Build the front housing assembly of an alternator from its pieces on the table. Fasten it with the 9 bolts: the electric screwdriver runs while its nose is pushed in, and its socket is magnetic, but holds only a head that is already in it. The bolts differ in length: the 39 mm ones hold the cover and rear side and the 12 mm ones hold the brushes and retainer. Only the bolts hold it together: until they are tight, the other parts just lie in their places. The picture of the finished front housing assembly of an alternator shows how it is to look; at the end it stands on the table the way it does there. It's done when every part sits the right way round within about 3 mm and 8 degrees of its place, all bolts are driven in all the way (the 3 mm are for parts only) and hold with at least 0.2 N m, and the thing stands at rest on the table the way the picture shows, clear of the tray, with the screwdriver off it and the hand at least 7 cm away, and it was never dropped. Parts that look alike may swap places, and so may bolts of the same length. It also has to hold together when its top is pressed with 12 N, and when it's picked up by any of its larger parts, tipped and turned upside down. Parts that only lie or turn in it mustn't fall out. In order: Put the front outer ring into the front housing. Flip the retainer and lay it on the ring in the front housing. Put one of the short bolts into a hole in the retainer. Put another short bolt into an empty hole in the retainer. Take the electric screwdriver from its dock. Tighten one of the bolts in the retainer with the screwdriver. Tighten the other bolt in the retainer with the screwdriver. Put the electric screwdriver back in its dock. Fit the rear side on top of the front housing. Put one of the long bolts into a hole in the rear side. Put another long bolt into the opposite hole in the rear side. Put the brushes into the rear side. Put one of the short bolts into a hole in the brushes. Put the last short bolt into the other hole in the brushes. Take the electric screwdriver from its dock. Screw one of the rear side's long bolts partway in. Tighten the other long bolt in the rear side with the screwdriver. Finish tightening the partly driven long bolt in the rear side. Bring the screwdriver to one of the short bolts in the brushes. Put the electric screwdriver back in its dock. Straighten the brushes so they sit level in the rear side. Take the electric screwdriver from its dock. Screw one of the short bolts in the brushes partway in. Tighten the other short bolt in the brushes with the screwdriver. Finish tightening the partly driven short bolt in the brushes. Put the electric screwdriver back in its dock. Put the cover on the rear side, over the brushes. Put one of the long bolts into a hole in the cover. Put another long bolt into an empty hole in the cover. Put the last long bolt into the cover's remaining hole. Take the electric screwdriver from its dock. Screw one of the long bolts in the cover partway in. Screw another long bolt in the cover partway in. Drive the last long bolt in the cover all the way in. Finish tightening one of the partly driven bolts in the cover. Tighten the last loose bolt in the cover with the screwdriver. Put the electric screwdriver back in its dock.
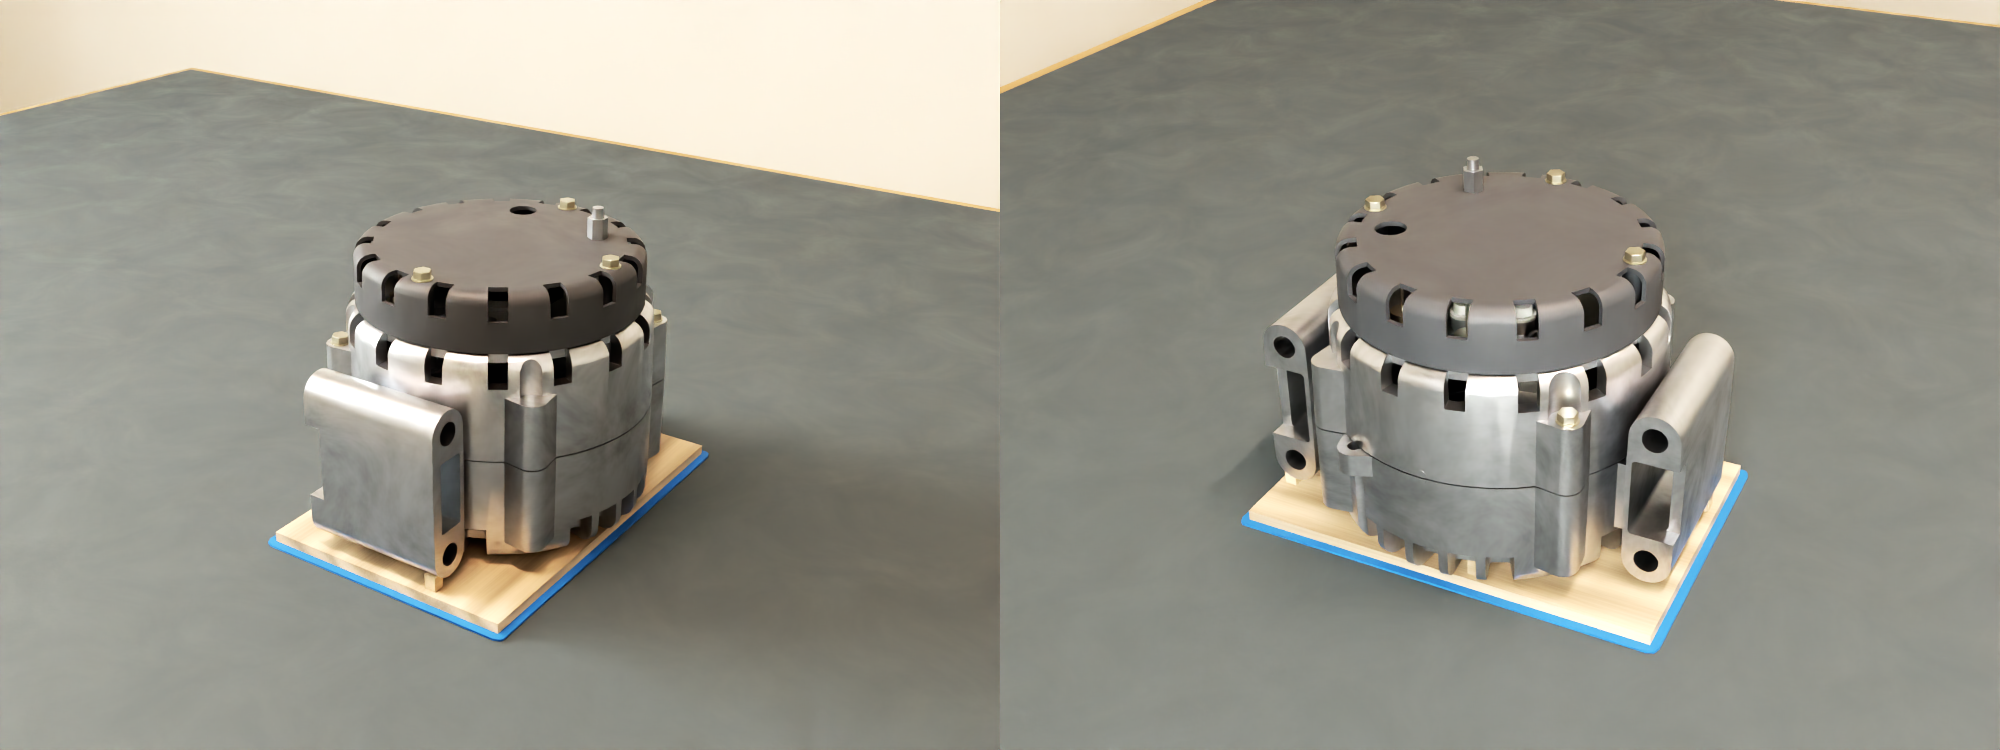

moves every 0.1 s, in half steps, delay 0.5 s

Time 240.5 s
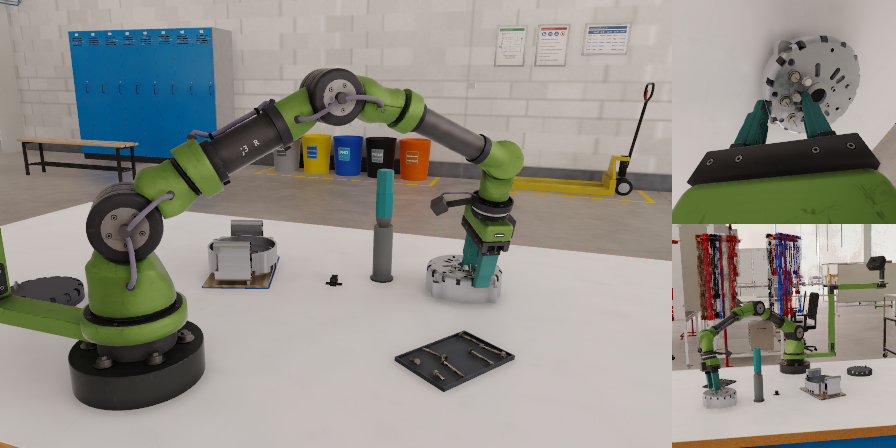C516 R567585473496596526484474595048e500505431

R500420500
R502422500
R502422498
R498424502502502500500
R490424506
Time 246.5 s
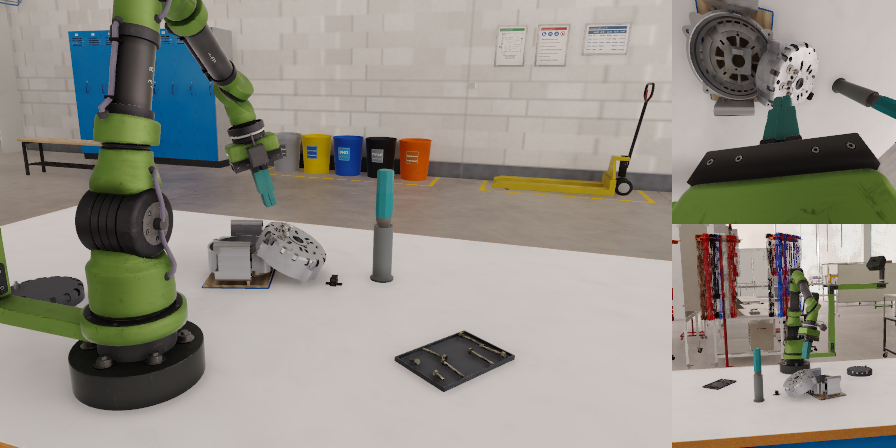C516 R470559499526596510590472533000e441468425

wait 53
R500500500500500500540
R504502499501502504540
R506504499501504513540
R511510498501504521540
R515514497502506529540
R518514500503508533540
R518512500502508535528
R516512500502508535500
R515514497503508533500
R513512499502506527500
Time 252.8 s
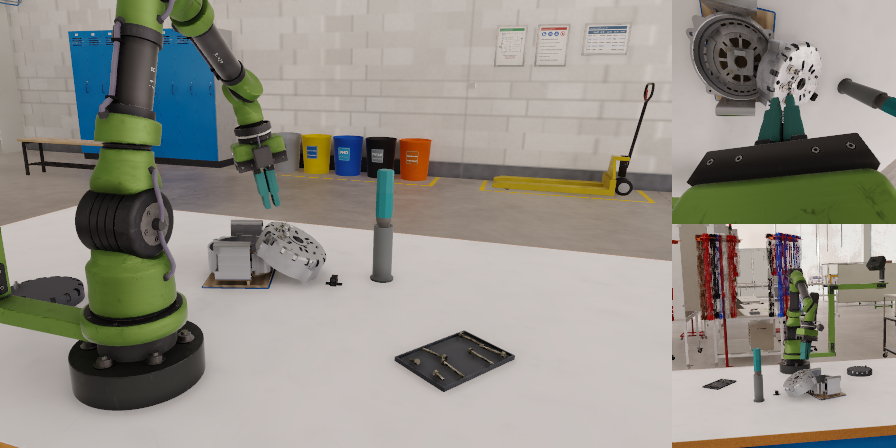C516 R471560498518598510593480531015e443468426

R511508498504504519500
R508504500504504511500
R504502501501502504500
R500500500
hold
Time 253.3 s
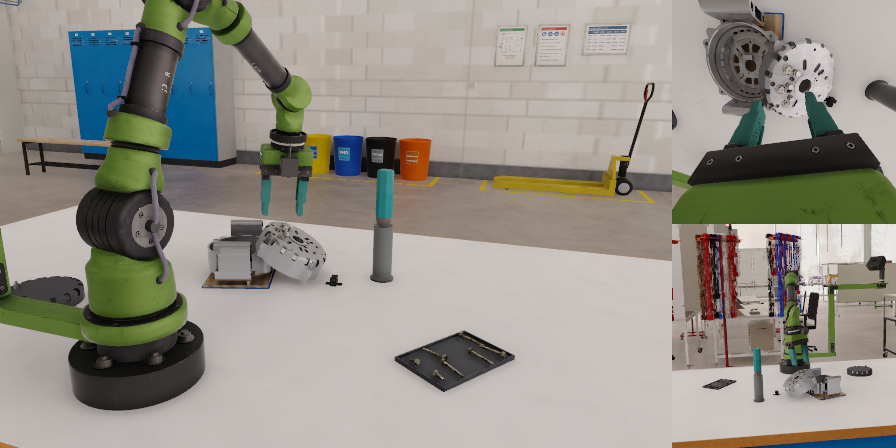C516 R476564498486598512597510523057e451471431

hold
hold
hold
hold
hold
hold
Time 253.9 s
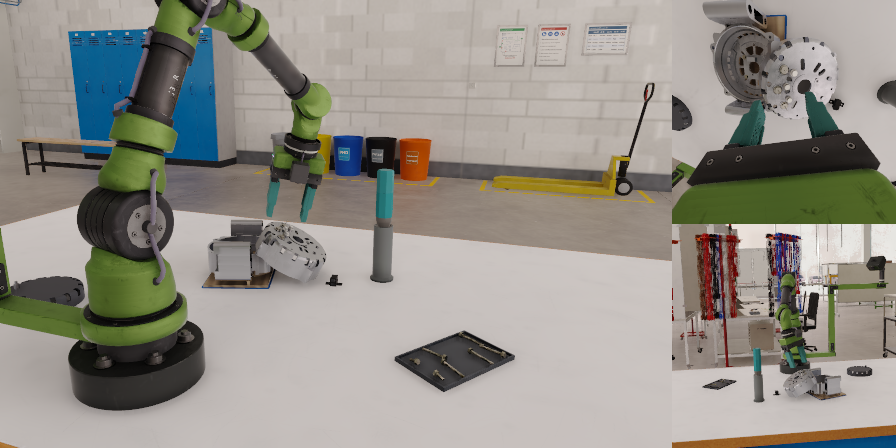C516 R478565498477596514596520521057e454472433

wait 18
R492510500
R477522501
R473530502
R479532503
R487528503
R495518503
R498512502
R498510502
R498508502
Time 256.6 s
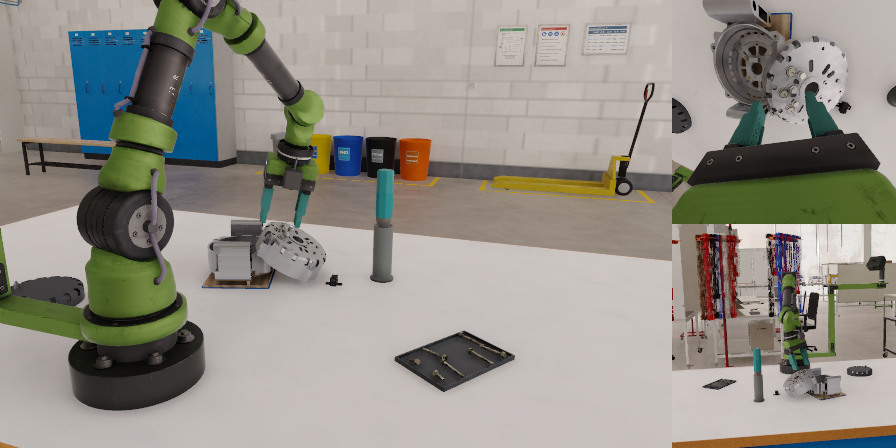C516 R474569498477596514596519521057e454472433

hold
hold
R498504500500500500493
hold
hold
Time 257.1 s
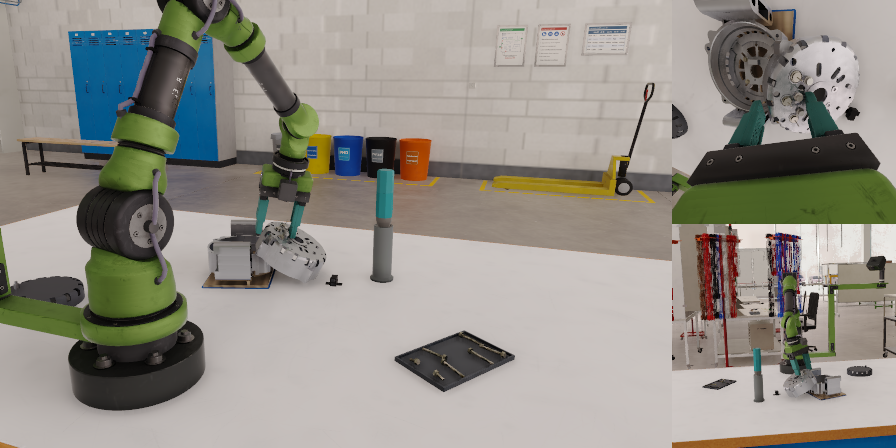C516 R472574499477596514596519521057e455473436

hold
R498504500
R498504500500500502493
hold
hold
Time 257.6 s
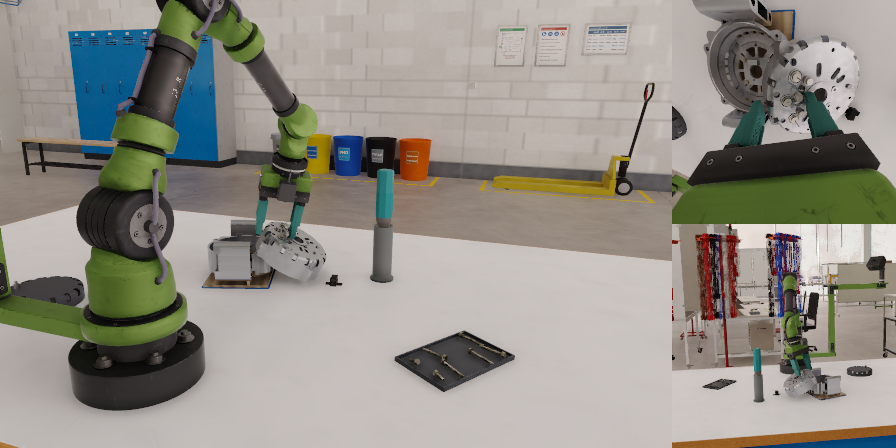C516 R472574499478596515596519521057e454473436

hold
R498504500500500500493
hold
hold
hold
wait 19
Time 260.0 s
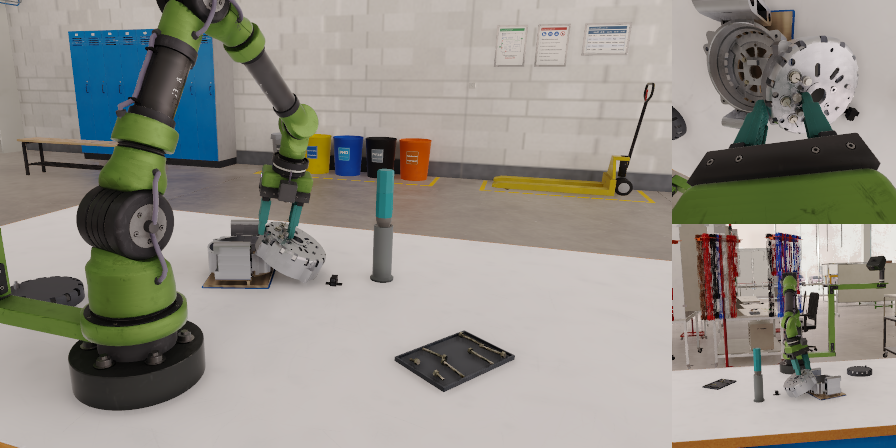C516 R472574499478596515596519521049e455473436

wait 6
R502498498
R504490499498500498500
R506484501499498494500
R503484503501498488492
R499482504500496484500
R495480503499496479500
R495480505497494477500
R491486504496494474492
R500500500500500500500
R503506497502502511492
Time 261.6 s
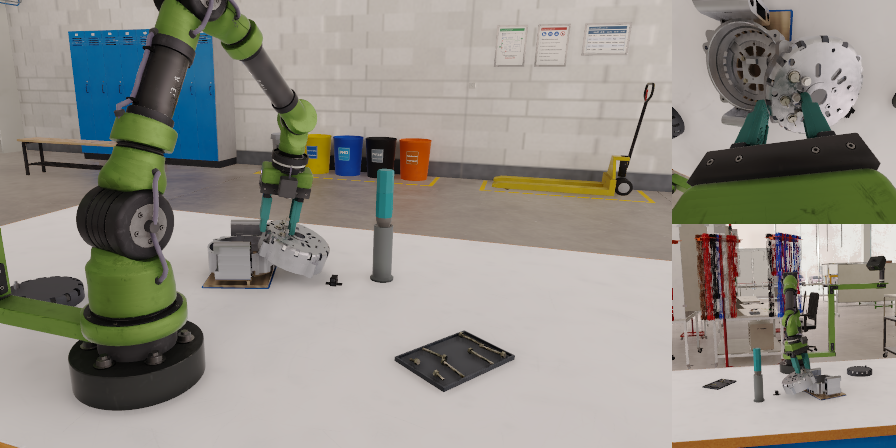C516 R473572499481597514596515522047e453472435

hold
R500500500500500500492
hold
R498500502500500502493
hold
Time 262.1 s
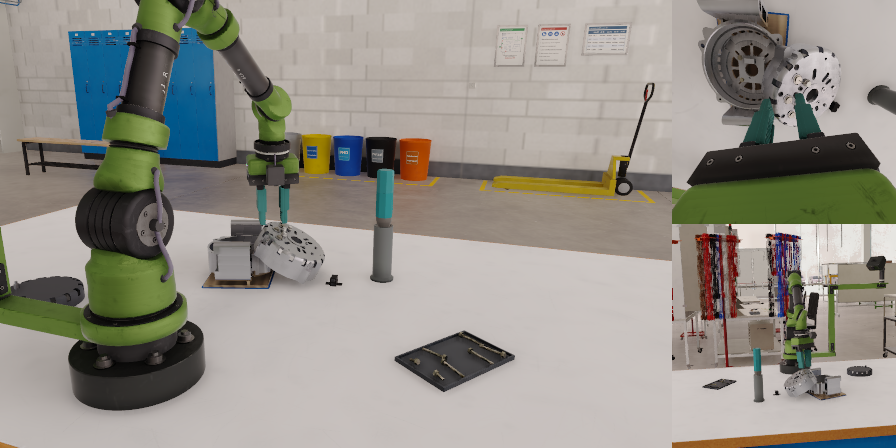C516 R472569500495599512597502525032e448471433

R496502499500500502497
hold
R495500497500500502497
hold
hold
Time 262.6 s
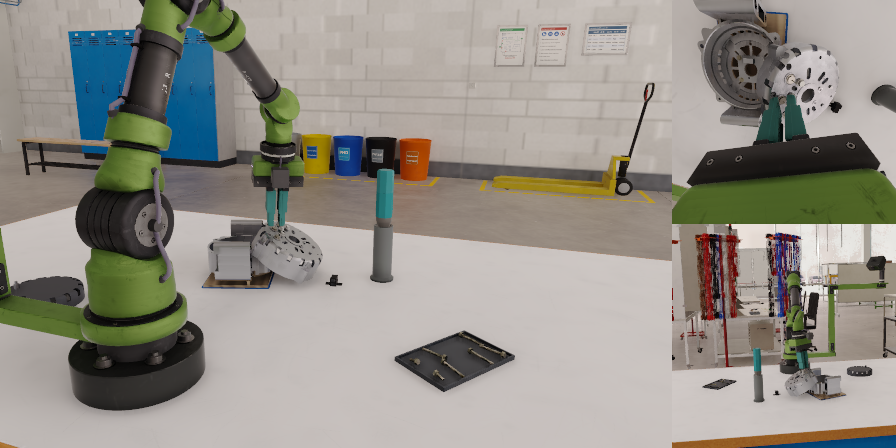C516 R472569500493599512597504524009e449471433

hold
R498502498498500500500
hold
hold
hold
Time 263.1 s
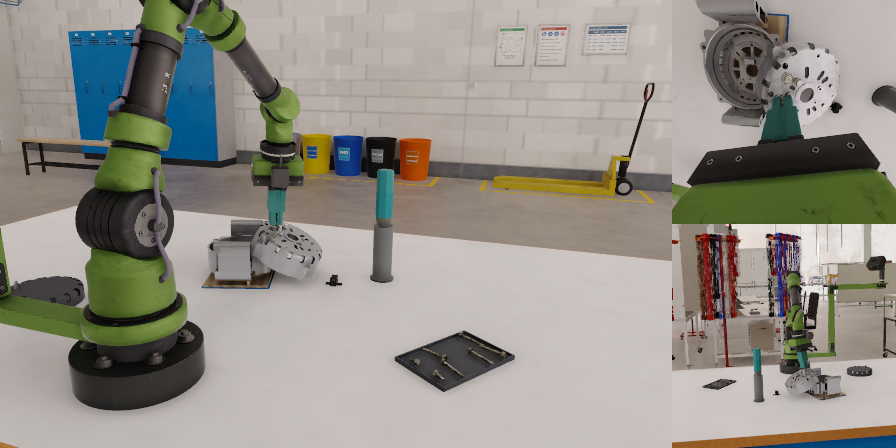C516 R472569500493599513597504524003e449471433

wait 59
R498502498500500502500
R498502498501500504500
R500502498501500506500
R500502498501500506500
R500502498501500506500
R500504498501500506500
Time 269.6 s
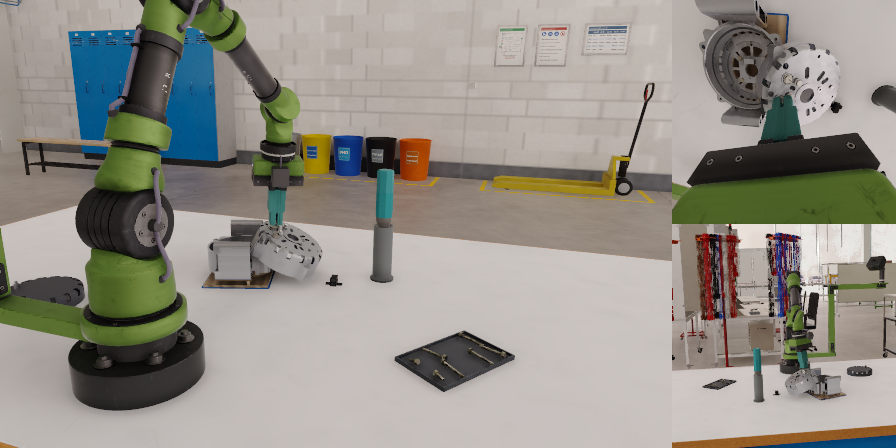C516 R472569500493599512597504524003e449471433

hold
R500502498499500504500
R500502498499500504500
hold
hold
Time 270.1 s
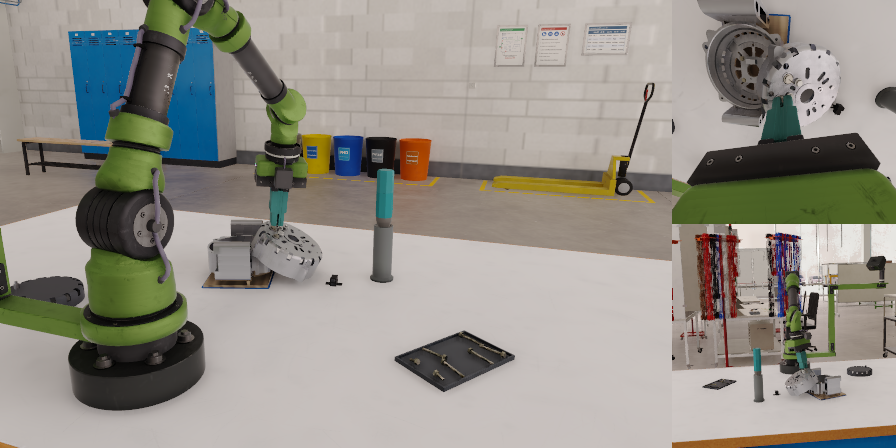C516 R473569500488598513597509525003e450471433

hold
hold
hold
hold
R498504500500500500540
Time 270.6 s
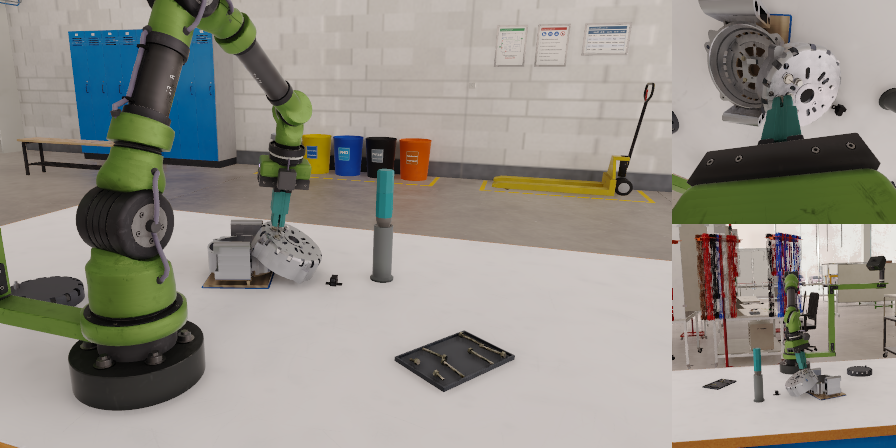C516 R473569500485598513596512525003e452472434

R498504500500500500540
R498504500500500500540
R498502500500500500540
R500500500500500500534
hold
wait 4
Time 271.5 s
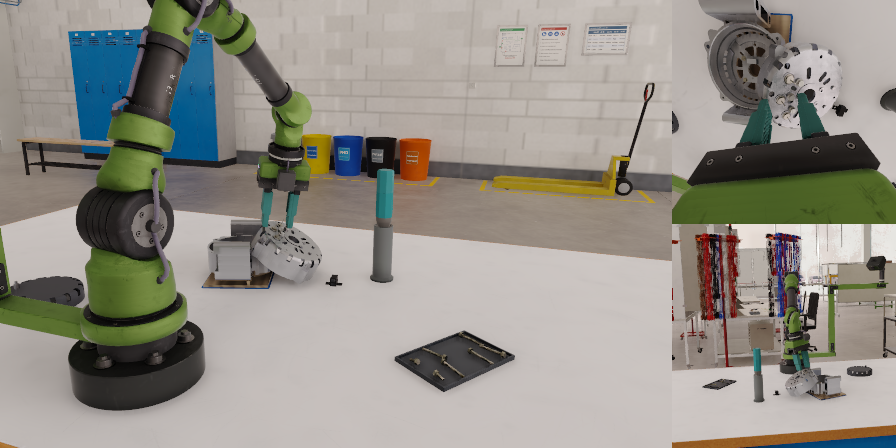C516 R473570499485598513596512525043e452472434

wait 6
R499500496501502504500
R500498492502506511500
R500498492503506513500
R499498494503506513500
R499498496502504509500
R500498498501502504500
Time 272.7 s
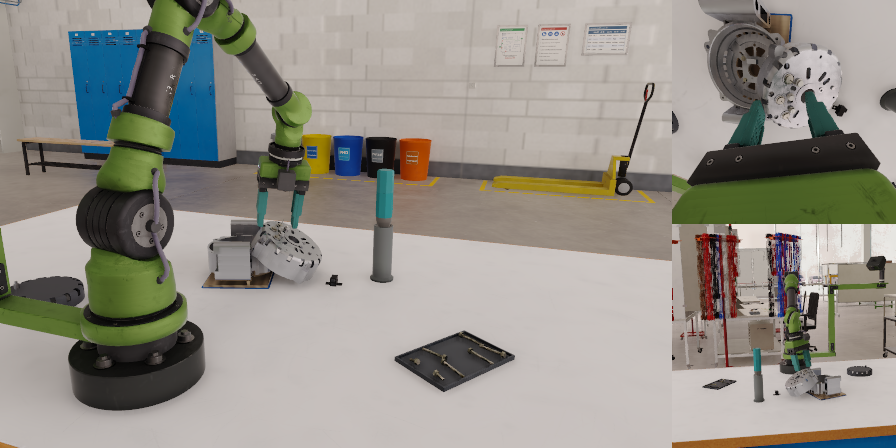C516 R473570499484598514596512525058e452472434

hold
hold
hold
hold
hold
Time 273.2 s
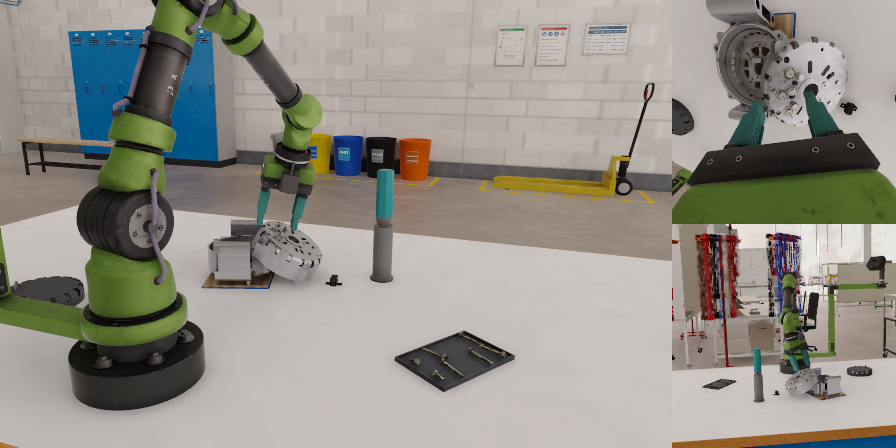C516 R473569498475596517596521520058e453472433

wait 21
R494508501
R484518500500500498500
R484522500
R491518502
R495514503
R498512502
R498508502
R498508502500500500493
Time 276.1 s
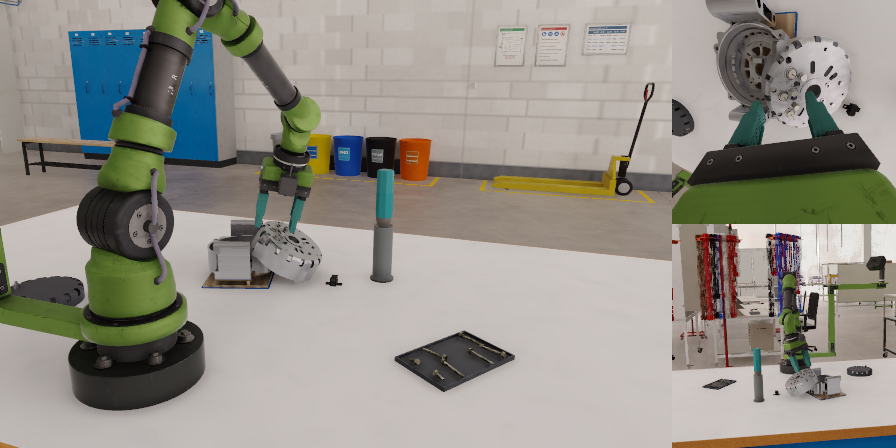C516 R471571498476596517596521520058e453472433

hold
hold
hold
R494506499500500502493
hold
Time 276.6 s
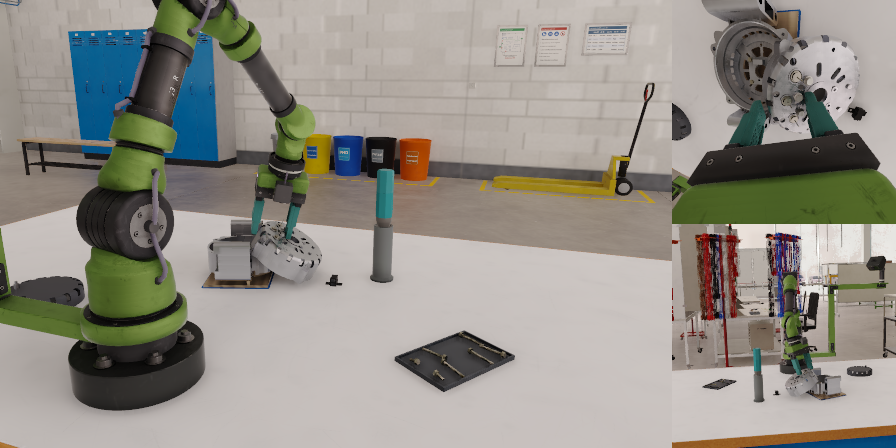C516 R470574498476596517596520520057e453472434

R496508499
hold
R496508499500498502493
hold
hold
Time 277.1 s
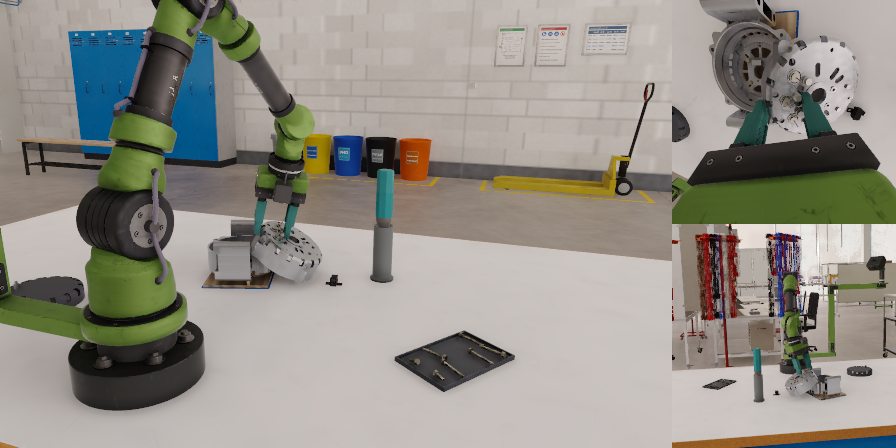C516 R470574498478596518596519520049e453472434

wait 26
R496506499
R498504500
R498504500498500498500
R496502499499500496500
R496502499497500493500
R496502499498500489500
R494502499497500487500
R494498499495498485500
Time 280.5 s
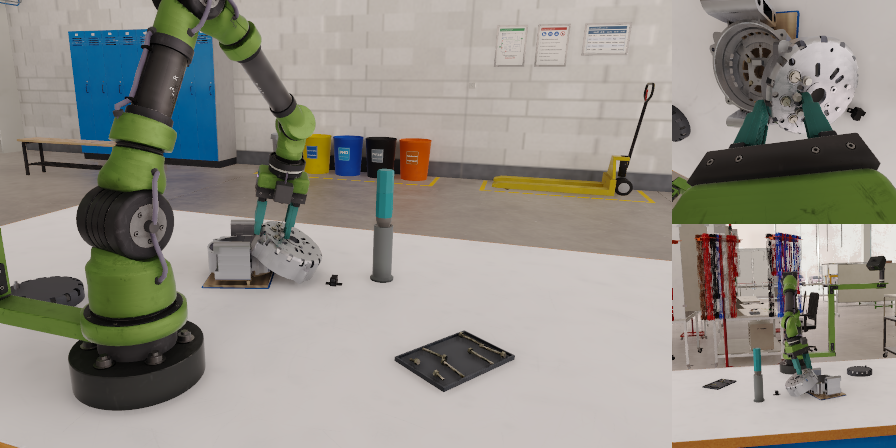C516 R470574498477596518596520520049e453472434

R494498499495498485500
R494498501497500485500
R492498500497500485500
R492498500495500485500
R494498501495500485500
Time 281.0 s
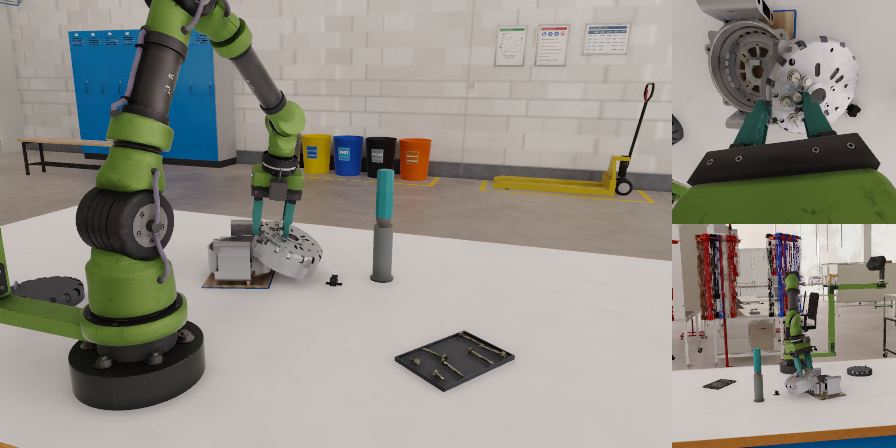C516 R470573498485598516597512519049e451471433

R494500501497500485500
R493500503497500485500
R493498503497498485500
R493500503497498485500
R493500503497500485500
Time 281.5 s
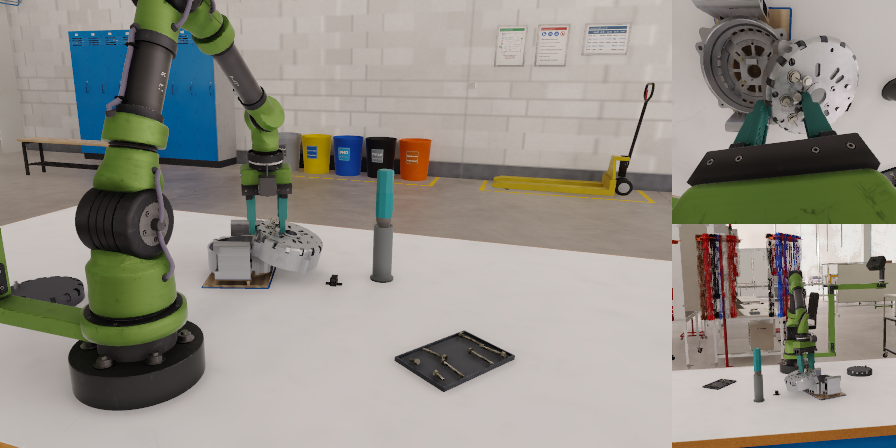C516 R468573499499599512598498519048e446470433

R493500503497500485500
R495500505497500485500
R495500505499500487500
R495500503498500489500
R497500503500500492500
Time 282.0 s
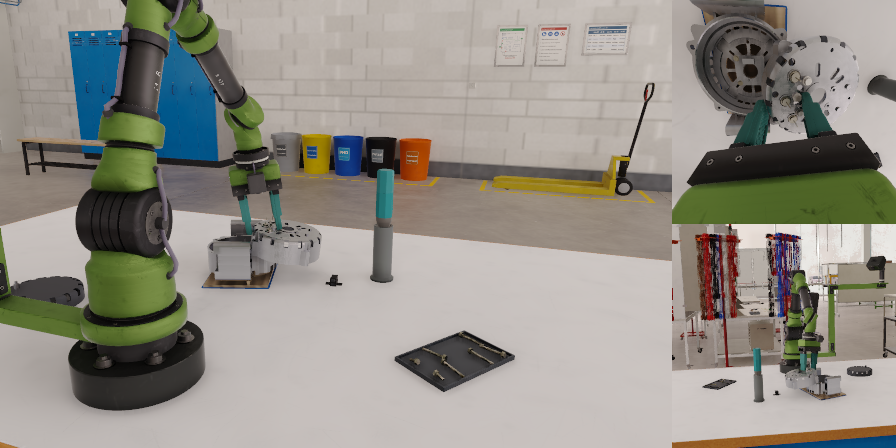C516 R467572499514599509597485520048e443470433

R497500503499498494500
hold
R500500502500500498500
hold
hold
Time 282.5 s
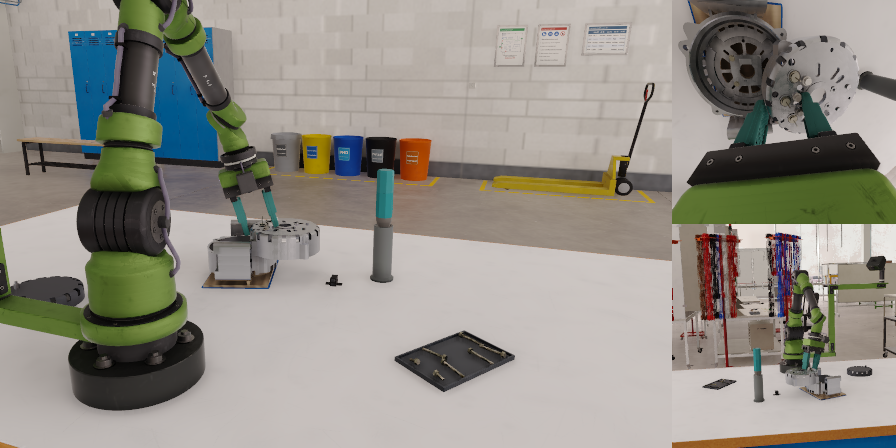C516 R465572499526596506594474520048e439470434

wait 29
R496498501500498500500
R487492503500492500500
R476488507500488500500
R464488512500484500500
R454492512500486500500
R451496507502490498500
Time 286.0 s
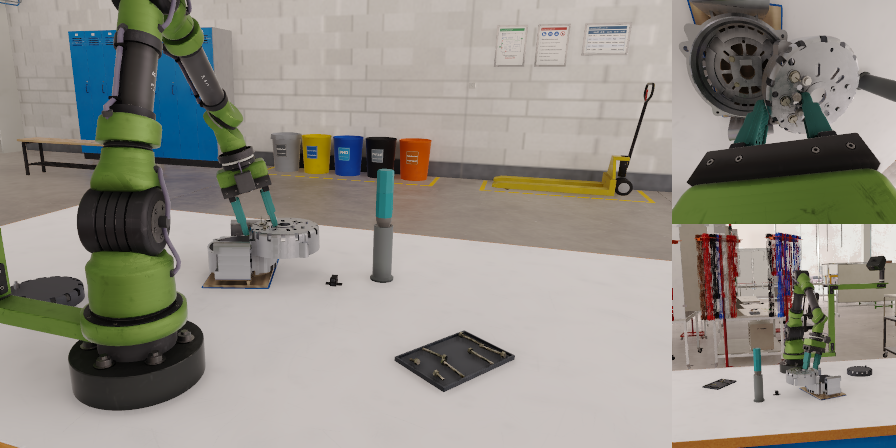C516 R465572500527596506594472521048e439471435

R450498503
R452498501500498498492
R457498500
R459498499500500500493
R467504499
